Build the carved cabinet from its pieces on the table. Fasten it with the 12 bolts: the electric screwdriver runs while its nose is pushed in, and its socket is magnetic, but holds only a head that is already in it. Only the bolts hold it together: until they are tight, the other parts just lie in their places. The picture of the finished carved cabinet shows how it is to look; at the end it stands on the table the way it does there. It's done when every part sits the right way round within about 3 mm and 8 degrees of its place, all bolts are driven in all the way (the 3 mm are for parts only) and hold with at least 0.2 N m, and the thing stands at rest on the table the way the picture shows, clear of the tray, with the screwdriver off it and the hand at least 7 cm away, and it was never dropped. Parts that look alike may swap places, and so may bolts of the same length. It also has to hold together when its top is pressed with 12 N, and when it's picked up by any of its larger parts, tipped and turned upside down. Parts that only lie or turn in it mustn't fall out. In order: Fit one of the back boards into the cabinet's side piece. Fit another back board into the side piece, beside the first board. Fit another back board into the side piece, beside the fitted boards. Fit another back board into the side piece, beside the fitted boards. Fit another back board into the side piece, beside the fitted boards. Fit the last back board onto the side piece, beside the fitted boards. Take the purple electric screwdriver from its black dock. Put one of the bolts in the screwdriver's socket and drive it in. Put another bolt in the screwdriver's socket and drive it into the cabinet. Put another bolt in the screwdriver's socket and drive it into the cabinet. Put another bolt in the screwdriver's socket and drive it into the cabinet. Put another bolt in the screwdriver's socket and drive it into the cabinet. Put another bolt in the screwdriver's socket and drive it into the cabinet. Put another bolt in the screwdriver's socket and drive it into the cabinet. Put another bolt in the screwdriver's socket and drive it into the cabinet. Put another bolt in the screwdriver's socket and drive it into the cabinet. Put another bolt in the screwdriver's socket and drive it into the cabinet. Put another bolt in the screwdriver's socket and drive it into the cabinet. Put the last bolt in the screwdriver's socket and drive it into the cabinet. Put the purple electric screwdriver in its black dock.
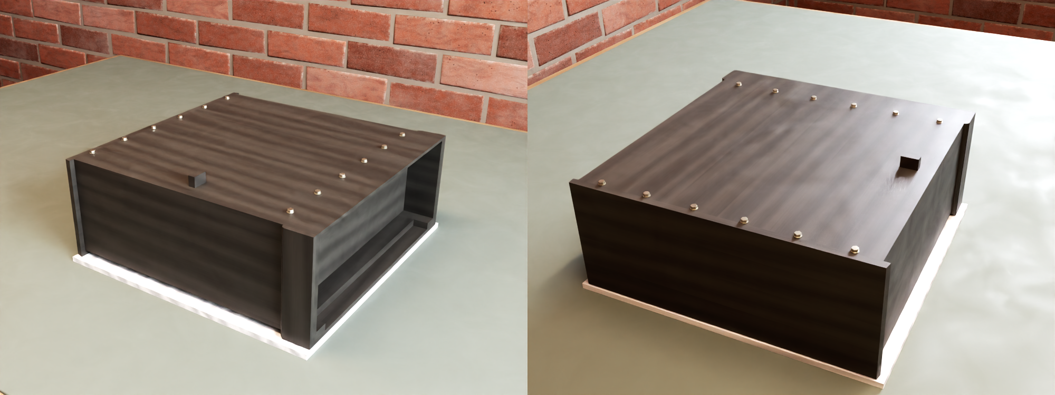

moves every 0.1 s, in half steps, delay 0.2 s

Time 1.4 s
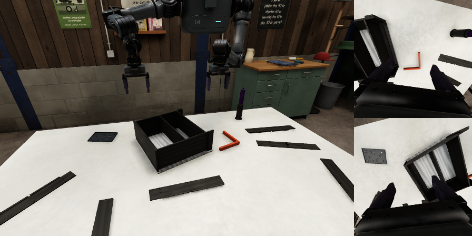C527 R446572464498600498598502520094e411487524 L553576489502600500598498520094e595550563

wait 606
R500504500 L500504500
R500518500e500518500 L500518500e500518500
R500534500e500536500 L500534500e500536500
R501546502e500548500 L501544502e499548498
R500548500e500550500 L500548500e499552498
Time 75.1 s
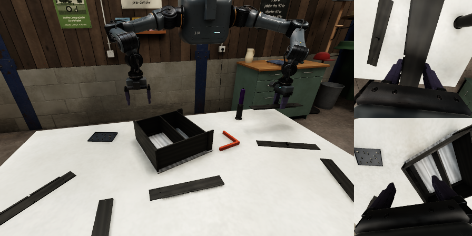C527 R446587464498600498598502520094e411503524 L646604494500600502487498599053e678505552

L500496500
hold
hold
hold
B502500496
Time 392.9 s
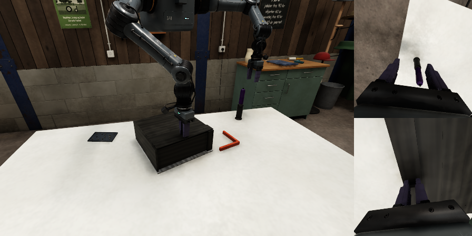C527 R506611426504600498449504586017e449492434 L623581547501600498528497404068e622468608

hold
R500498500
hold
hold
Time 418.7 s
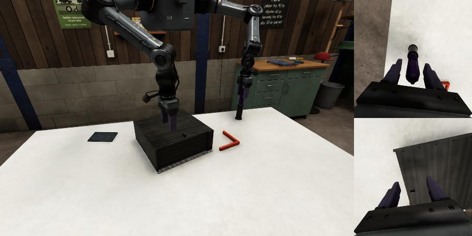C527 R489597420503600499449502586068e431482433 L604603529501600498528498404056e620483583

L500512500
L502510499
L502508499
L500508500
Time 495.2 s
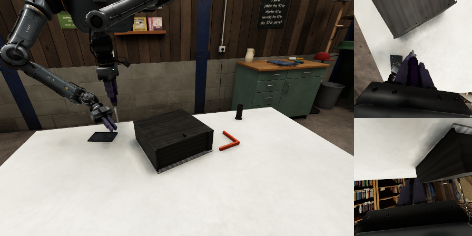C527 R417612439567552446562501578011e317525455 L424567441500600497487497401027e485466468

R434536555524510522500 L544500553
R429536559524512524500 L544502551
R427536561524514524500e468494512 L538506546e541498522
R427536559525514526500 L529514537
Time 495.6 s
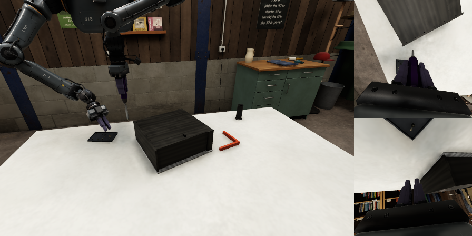C527 R402620452554569452568499573011e310524456 L434567453500600497487497401027e495466473

R427536559525514526500 L519522521
R427536561523514526500e474500517 L510524511
R427538561523512524500 L504520505
R439538551517510520500 L502512499
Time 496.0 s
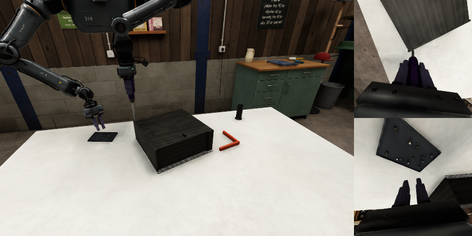C527 R385628466534586462576499565020e303523460 L440571460500600498487498401027e502467477

R452536539510508511500
R471534526506504504500e501510510 L500500500
R487530511
R498520501
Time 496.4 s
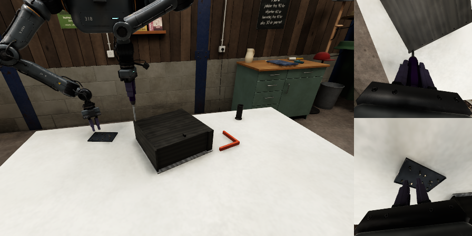C527 R372636476521593469580502560020e299524465 L440573461500600498487498401027e502469477

hold
R500502500
hold
hold
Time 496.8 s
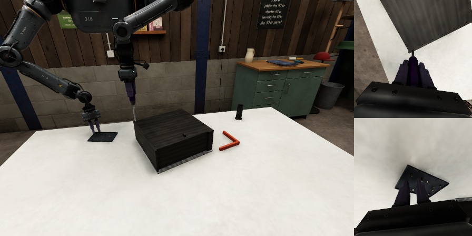C527 R371640477520593470580502560020e300526466 L440573461500600498487498401027e502469477

hold
hold
hold
hold
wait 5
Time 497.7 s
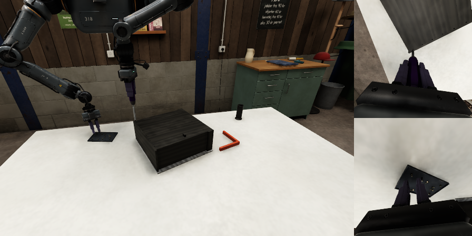C527 R371640477520593470580502560020e300526466 L440573461500600498487498401027e502469477

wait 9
R500500500500500500491
R501502497500502500500 L502500499
R501504497500504500500 L504502501
R502506499500506500500 L506504500
R500506500500506500500 L504504499
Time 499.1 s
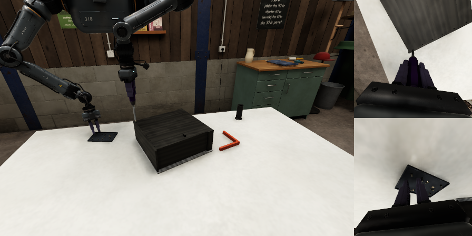C527 R371640477520593469581502559016e301526466 L440574461500600498487498401027e502469477

R499506498500504500500 L502504499
R501508497500504500500
R502508499 L502502499
R501508502 L502502499
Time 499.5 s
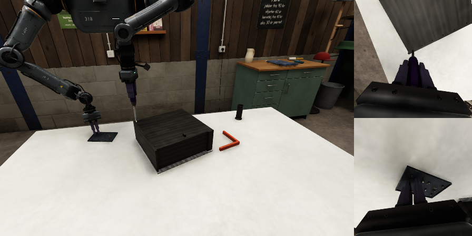C527 R371641476519593469583502556011e301527467 L441575461500600498487498401027e503470478

R498506501 L500502500
R500506500 L498502501
R499506498 L500502500
R499504498 L500502500
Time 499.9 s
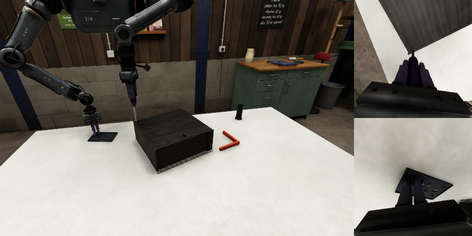C527 R372643477518593469583502555011e302528467 L441575461500600498487498401027e503471478

hold
hold
R500502500500500500489
hold
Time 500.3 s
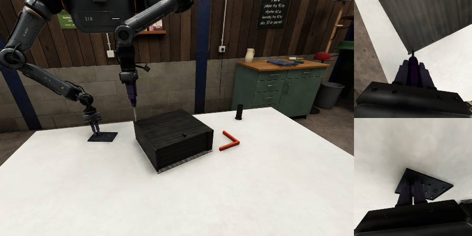C527 R372644477519593469583502555011e302528468 L441576461500600498487498401027e503471478

hold
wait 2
R499502498
hold
hold
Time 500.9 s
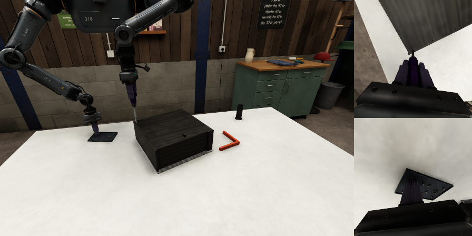C527 R372644477519593469583502555002e302529468 L441576461500600498487498401027e503471478

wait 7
L502500499
L502502499
hold
L500502500
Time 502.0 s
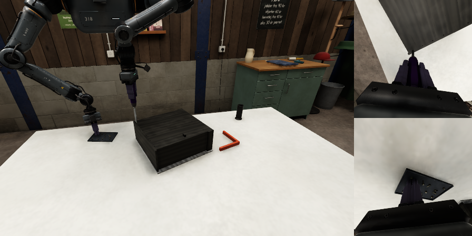C527 R372644477519593469583502555002e302528468 L441576461500600498487498401027e503471478

hold
hold
hold
hold
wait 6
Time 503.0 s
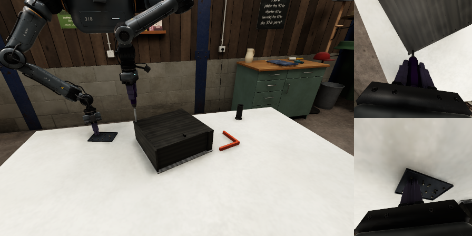C527 R372644477519593469583502555002e302528468 L441577461500600497487497401027e503472478

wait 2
R501492497
R503474495
R510462486503504497500 L500502500
R524462476509512489500e484480488 L500506500
R532470471513520483500 L500508500
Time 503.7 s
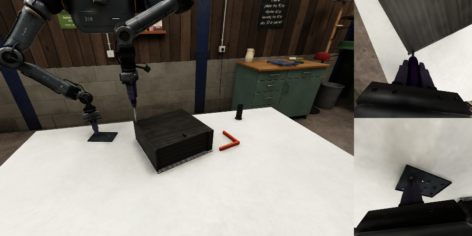C527 R372640476519593469584501555002e301527467 L441577461500600497487497401027e503472478

R532478475517522482500 L500510500
R527482481519524481500 L501510502
R525484481521524481500 L501508502
R525486481522524482500
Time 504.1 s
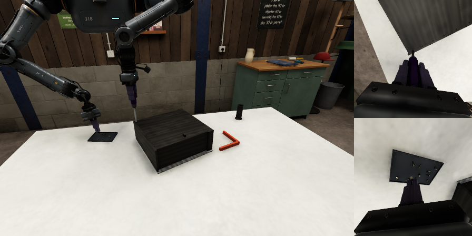C527 R379634470526594476590486541002e297524466 L441578461500600498487498401027e503472478

R525486479522524482500
R525486481524522482500 L500508500
R524488482524522484500e501494491
R523488480525524486500
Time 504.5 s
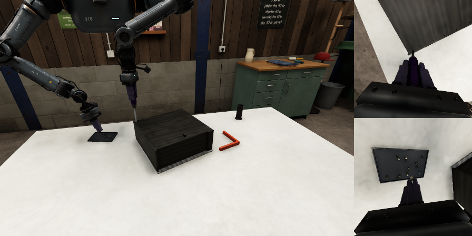C527 R385631466535592486593468519002e295523466 L441578461500600498487498401027e503472478

R526486477525524486500
R525486479525522486500
R525486479525522488500
R525486479528522489500
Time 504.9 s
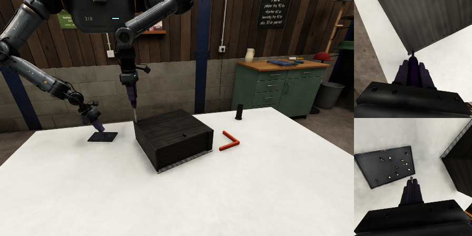C527 R391628462544590496590456495002e295522465 L441578460500600498487498401027e502472478

R525486479528520489500 L501508502
R523486480528520489500
R523488480529520491500
R525488479529520493500
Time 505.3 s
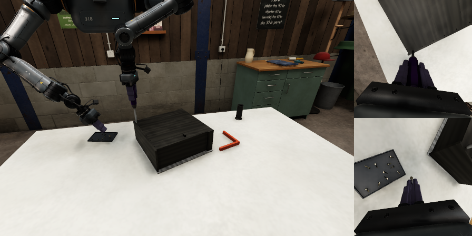C527 R396625458552585507582452470002e297522463 L441578460500600498487498401027e502472478

R525486479529520493500
R523486480531518492500e521502487
R523486480532518494500
R524486477532516494500
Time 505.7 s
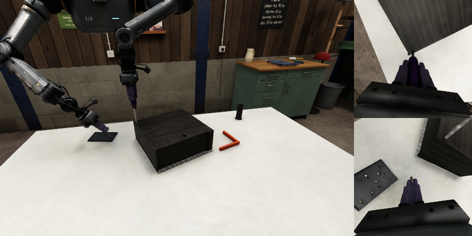C527 R401622454558580516574456450002e301524462 L441578460500600498487498401027e503472478

R524486482532516494500
R523486480532516496500e531520505
R522486478533516498500e540528512
R525486481533514498500e547526508
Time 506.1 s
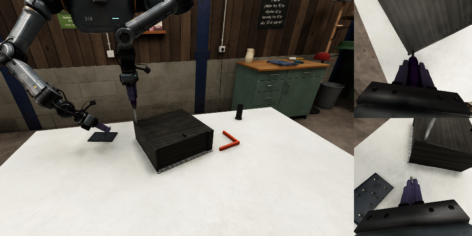C527 R408618449565571528563469429002e307525460 L441578460500600498487498401027e503472478

R525486479533514498500e553520502
R524486477534512500500e559514495
R526484477529510499500
R527482474521508500500e560498483
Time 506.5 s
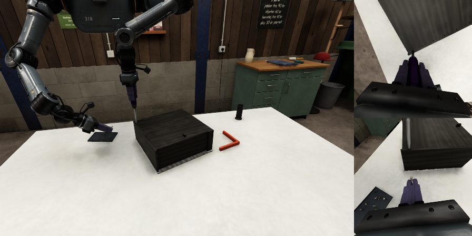C527 R413614444570561537554489416002e317530461 L441578461500600498487498401027e503473478

R523484474513504500500 L500508500
R518490484506502500500e539498490
R508496491
L501506502
